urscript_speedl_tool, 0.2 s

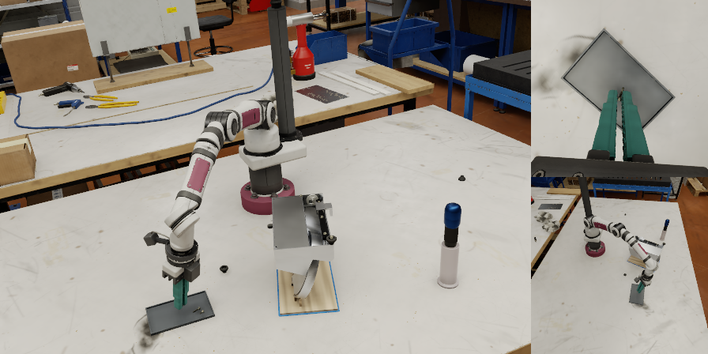R -274 779 957, -20 97 13, 55 0 83, 6. Camera 818, -4 45 89, 99 10 0

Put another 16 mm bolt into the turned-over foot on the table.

speedl(in_tool([0.107, 0.009, 0.001, 0.10, 0.02, -0.55]), a=5)
rq_move(254)
